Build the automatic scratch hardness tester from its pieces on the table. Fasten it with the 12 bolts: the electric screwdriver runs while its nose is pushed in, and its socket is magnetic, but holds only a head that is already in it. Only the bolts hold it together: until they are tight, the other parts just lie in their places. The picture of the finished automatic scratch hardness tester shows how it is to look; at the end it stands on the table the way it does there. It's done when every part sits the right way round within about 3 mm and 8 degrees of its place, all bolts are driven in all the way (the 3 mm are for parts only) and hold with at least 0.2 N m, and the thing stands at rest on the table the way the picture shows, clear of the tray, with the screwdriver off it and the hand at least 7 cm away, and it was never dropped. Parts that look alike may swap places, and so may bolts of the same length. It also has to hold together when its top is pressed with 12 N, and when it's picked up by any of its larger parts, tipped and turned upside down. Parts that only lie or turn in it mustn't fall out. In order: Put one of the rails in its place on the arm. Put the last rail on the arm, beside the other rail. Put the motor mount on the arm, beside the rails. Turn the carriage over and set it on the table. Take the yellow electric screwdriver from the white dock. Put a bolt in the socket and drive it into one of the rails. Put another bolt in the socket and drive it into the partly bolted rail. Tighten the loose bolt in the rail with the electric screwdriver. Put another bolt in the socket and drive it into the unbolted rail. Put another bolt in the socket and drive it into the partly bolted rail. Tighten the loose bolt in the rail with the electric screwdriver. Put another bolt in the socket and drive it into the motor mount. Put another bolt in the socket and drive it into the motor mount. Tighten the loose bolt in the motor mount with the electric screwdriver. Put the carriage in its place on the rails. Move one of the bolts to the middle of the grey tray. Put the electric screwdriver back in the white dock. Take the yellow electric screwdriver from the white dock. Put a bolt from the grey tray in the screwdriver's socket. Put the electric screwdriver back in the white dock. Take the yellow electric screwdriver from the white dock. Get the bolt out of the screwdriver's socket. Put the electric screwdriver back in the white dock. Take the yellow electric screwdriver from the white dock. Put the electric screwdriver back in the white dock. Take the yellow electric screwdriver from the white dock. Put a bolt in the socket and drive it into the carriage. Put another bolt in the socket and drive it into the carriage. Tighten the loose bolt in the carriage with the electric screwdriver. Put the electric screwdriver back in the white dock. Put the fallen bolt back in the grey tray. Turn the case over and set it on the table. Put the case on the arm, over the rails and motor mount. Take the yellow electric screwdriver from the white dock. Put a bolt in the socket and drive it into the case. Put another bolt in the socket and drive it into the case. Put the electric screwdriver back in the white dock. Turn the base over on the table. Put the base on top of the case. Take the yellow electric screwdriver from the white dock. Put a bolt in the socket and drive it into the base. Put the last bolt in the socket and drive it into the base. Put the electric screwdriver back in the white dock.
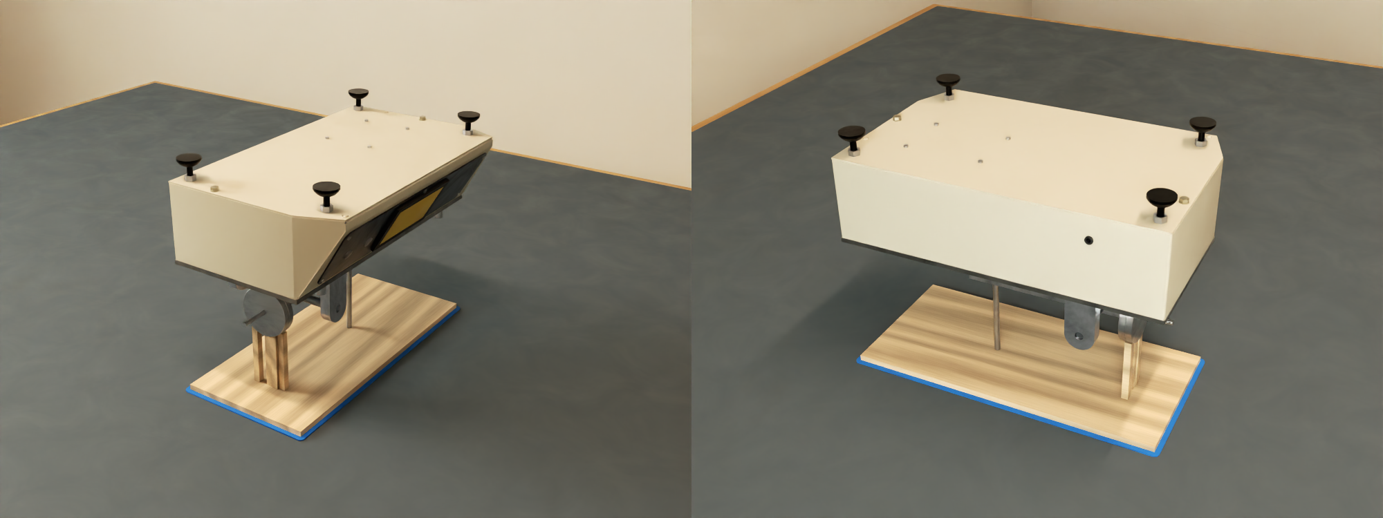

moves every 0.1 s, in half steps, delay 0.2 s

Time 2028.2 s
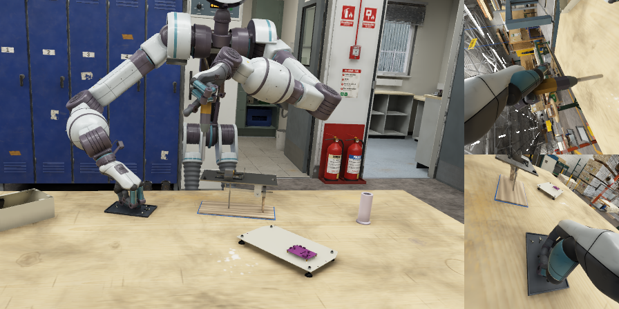C514 R420627574507599510582500443000t524549633i528565635m509555583e347561682 L489532543538543418590504544000t585383598i531457580m507445566e588535650

L568508509506512501500
L568510509506512501500e567472542
L570510507504510501500
L570510507504512501500
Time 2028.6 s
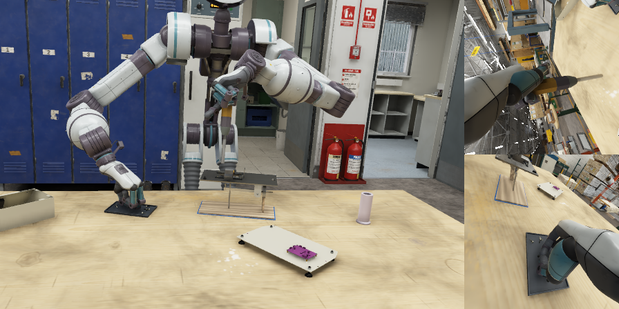C514 R420627574507599510582500443000t524549633i528565635m509555583e347561682 L504534545531545416593504536000t585383598i531457580m507445566e604533660

L570512507506512501500
L572510508504512499500
Rt502504498 L572510508504512499500
L570510507504512501500
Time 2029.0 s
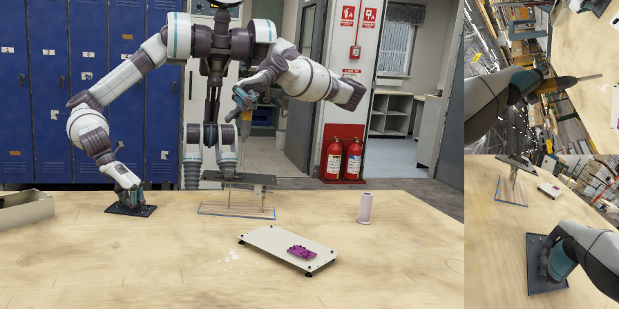C514 R420627574507599510582500443000t524549633i528565635m509555583e347561682 L518536547524547415596503529000t585383598i531457580m507445566e617527669

L569508509506512501500e551450542
L569510509506512499500
L572508508504512499500
L569510509504512499500
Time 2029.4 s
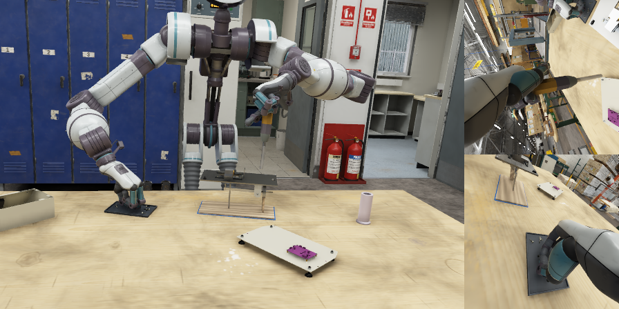C514 R420628574507599510582500443000t525549633i528565635m509555583e347561682 L533539549517549414598502520000t585383598i531457580m507445566e628520679

L568508509506512499500
L568508509506512499500
L569510509504512501500e526460536
L569512509504512501500
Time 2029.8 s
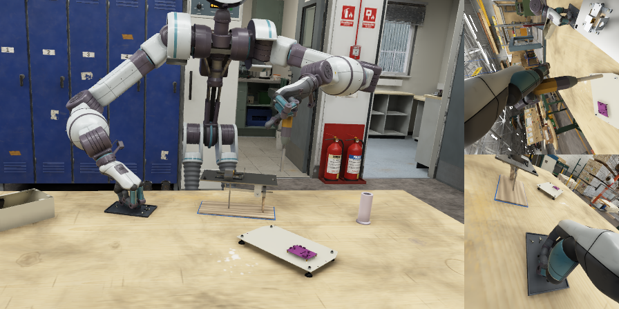C514 R420627574507599510582500443000t525549633i528565635m509555583e347561682 L547541551510551414599500512000t585383598i531457580m507445566e637509688

L568510509506512499500
L564512508507512497500
L564512508504512499500
L566512509504512499500
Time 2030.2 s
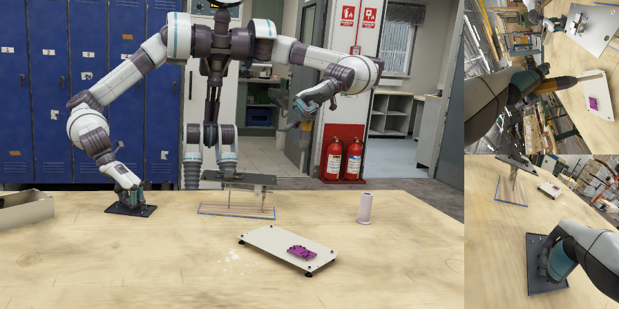C514 R420628574507599510582500443000t525549633i528565635m509555583e347561682 L562543553503552415600500503000t585383598i531457580m507445566e641505696

L569510509504510499500e508512524
L569508509504510499500
L569510509504512499500
L569510509505512497500e504506513
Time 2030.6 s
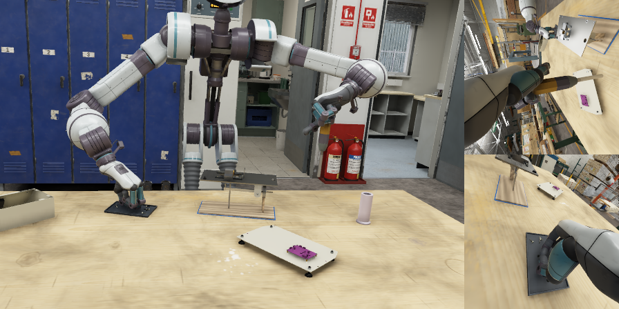C514 R420627574507599510582500443000t525549633i528565635m509555583e347561682 L575546555496554416600499495000t585383598i531457580m507445566e643509702

Rt501504498 L570508507505512497500
L568506507503510496500
L564510508504510499500e502500502
L562512508504510499500
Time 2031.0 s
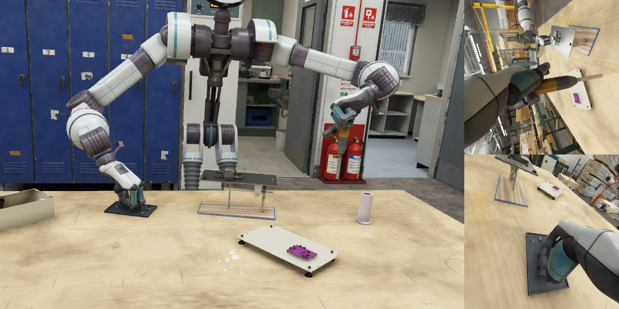C514 R420627574507599510582500443000t525549633i528565635m509555583e347561682 L590548557490556418599498486000t585383598i531457580m507445566e644511705

L556512505503510496500
L550514504503508496500
L542512502504506499500
L534510503504504499500
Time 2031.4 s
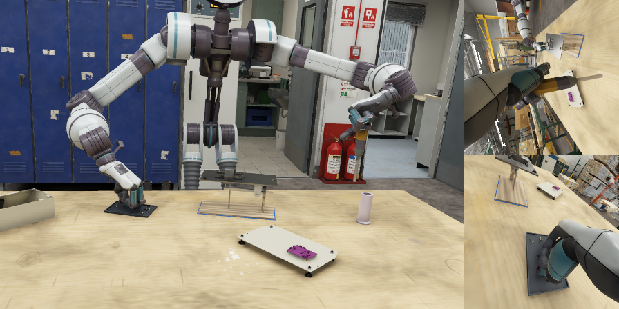C514 R420627574507599510582500443000t525549633i528565635m509555583e347561682 L603550559484557420598497478000t585383598i531457580m507445566e644512705

L526510503502504498500e499494496
L518508503
L512506502502500498500
L506504503
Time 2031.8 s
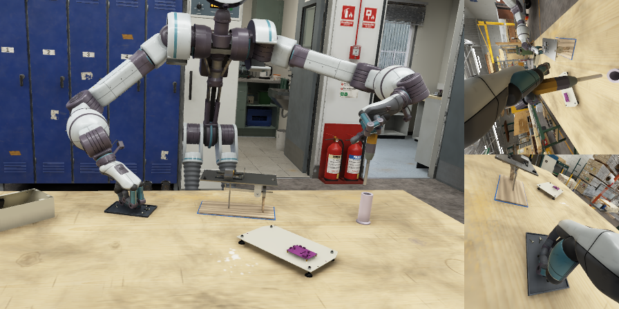C514 R420627574507599510582500443000t525549633i528565635m509555583e347561682 L610553560481558421596496474000t585383598i531457580m507445566e643512704

L502500500502500498500
hold
hold
hold
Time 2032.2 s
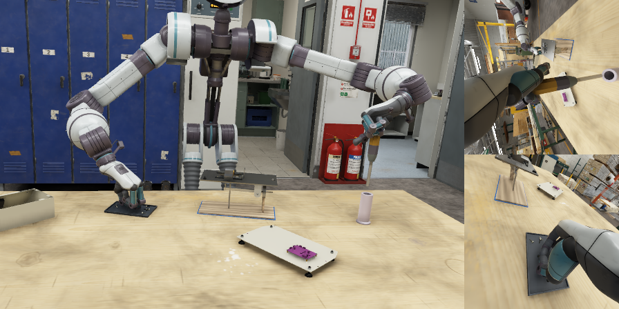C514 R420627574507599510582500443000t525549633i528565635m509555583e347561682 L612554560481559421596496474000t585383598i531457580m507445566e643512704

hold
hold
hold
hold
hold
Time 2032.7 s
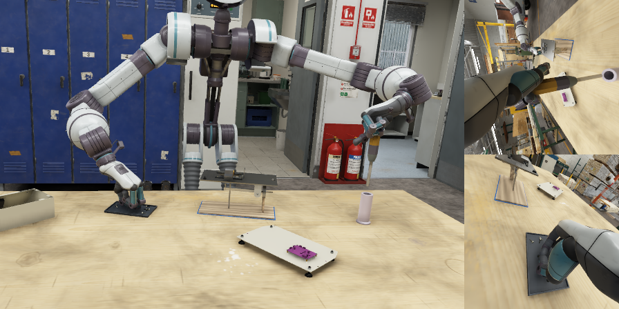C514 R420627574507599510582500443000t525549633i528565635m509555583e347561682 L612554560481559421596496474000t585383598i531457580m507445566e643512704

hold
hold
hold
hold
hold
hold
hold
hold
Rt500504498
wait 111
L500504500500500498500
L500512500
L500528500
L500542498
L500558498
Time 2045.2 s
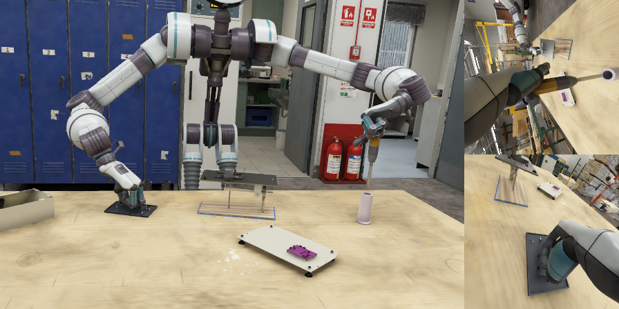C514 R420627574507599510582500443000t525549633i528565635m509555583e347561682 L612555560481559421596495474000t585383598i531457580m507445566e643512704

L498566500e493522497
L498566502
L502562500
L502554500
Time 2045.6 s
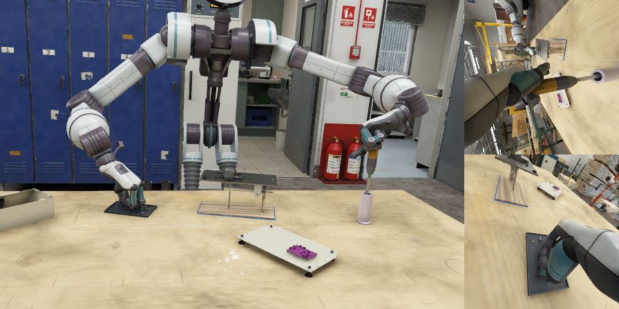C514 R420627574507599510582500443000t525549633i528565635m509555583e347561682 L612566560481559421596495473000t585383598i531457580m507445566e642517703

L500546500500500498500i501499497
L500532500e495508495
L500518500
L500506498
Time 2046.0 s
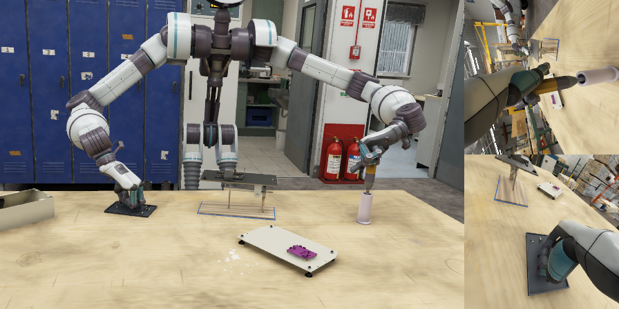C514 R420627574507599510582500443000t525549633i528565635m509555583e347561682 L612578560481559421596495473000t585383598i531457580m507445566e640523702

hold
L500500500
hold
hold
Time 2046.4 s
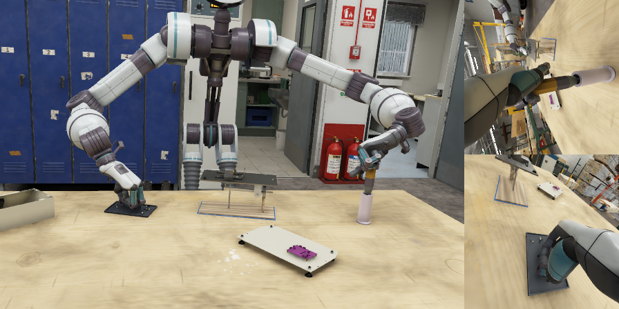C514 R420627574507599510582500443000t525549633i528565635m509555583e347561682 L612581559482559421596494473000t585383598i532457579m507445566e639523701

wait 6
L500500500
L500504502
L500508502
L500510502
L500510500
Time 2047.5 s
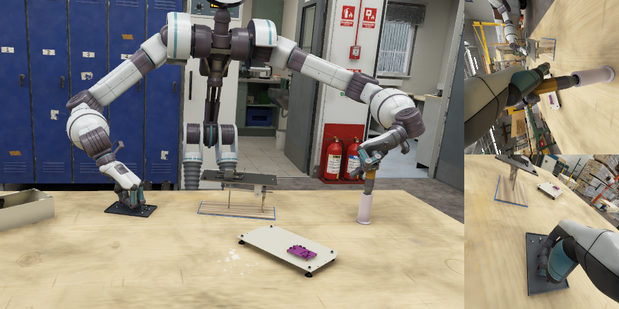C514 R420627574507599510582500443000t525549633i528565635m509555583e347561682 L613582560482559421596494473000t585383598i532457579m507445566e639523701

L498510500
L498510500
L500510500
hold
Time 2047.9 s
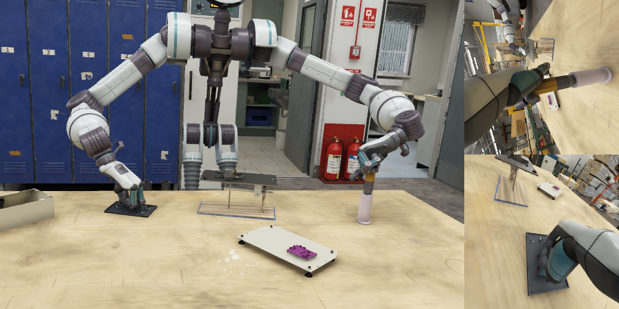C514 R420627574507599510582500443000t525549633i528565635m509555583e347561682 L612584560482559421596494473000t585383598i532457579m507445566e638525701

R500500500 L500498500
hold
hold
hold
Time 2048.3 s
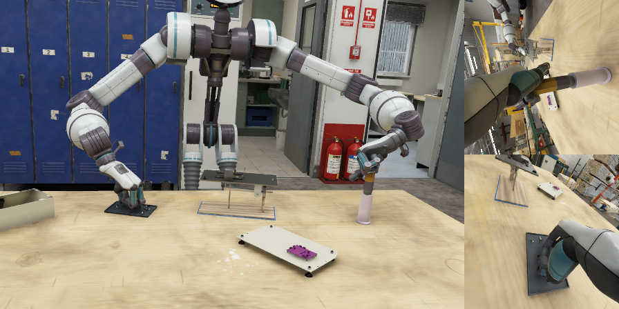C514 R420627574507599510582500443000t525549633i528565635m509555583e347561682 L612584560482559422596494473000t585383598i532457579m507445566e638525701

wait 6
Rt499503498
L500500500500500500500i500499502m500501502
Li500488526m500500528
Rt500504498 Li501460546m500478558
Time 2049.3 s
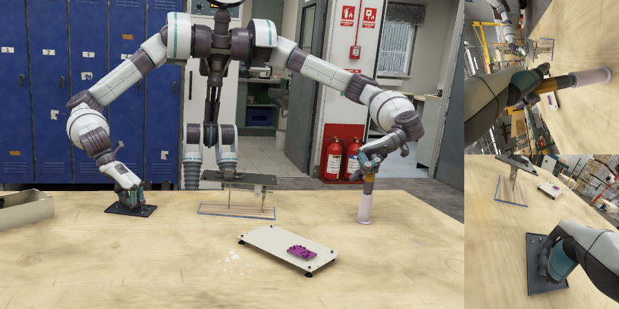C514 R420627574507599510582500443000t524549633i528565635m509555583e347561682 L613584560482559421596494474000t585383598i532457579m507445566e638525701

Li501446544m499452565
Li502448525
L500502500i501474507m500466516
Lm500486503
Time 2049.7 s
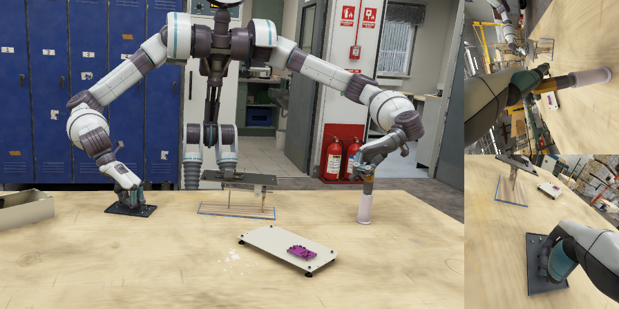C514 R420627574507599510582500443000t523549633i528565635m509555583e347561682 L612584560482559421596494474000t584383598i532425623m507430621e638525701

Li500501500
Rt501503498
hold
hold
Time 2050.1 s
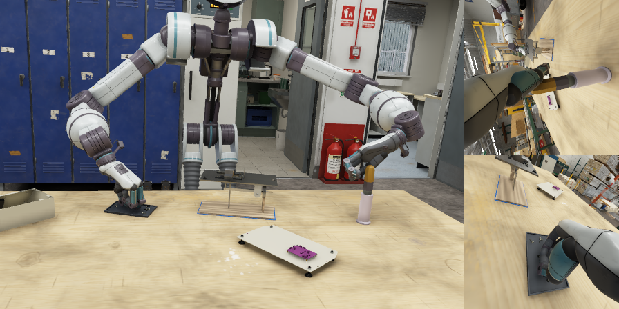C514 R420627574507599510582500443000t523549633i528565635m509555583e347561682 L612584560482559421596494474000t583383598i533399630m507396637e638525701

hold
Rt501504498
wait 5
L498500500
L498500502
L497500504
L499500506
L499500506
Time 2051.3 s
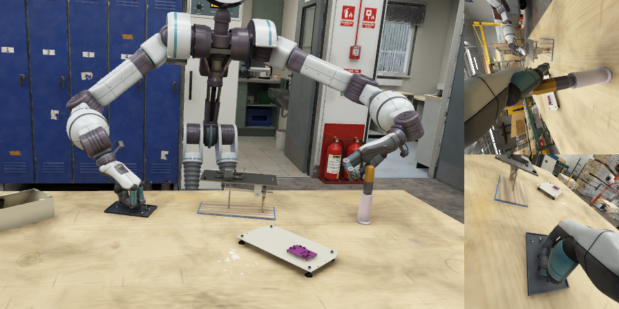C514 R420627574507599510582500443000t524549633i528565635m509555583e347561682 L612584560482559421596494474000t583383598i533399630m507395637e638525701

L499500504
L499498506
Rt502504498 L498498512
L494500519
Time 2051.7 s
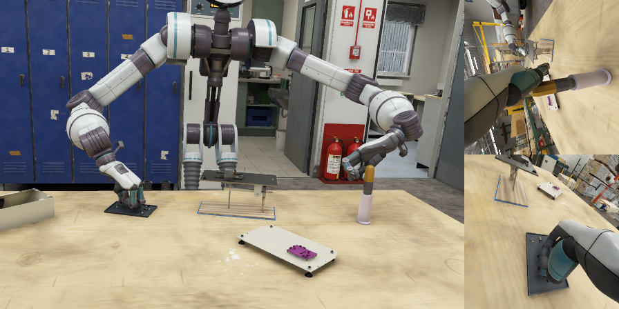C514 R420627574507599510582500443000t524549633i528565635m509555583e347561682 L612584561482559421596494474000t583383598i533399630m507395637e639525702

L491500527
L487498536
L483496548
L483494548e520484545
